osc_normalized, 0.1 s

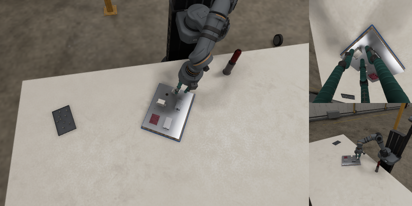R 478 -176 81, -8 -14 -99, 48 86 -16, 44. Base. Camera 935 -365 1002, -40 4 -92, 14 99 -2

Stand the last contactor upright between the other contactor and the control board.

[0.002, -0.001, -0.016, -0.061, 0.031, 0.000, 0.32, 0.000, 0.000, 0.000]
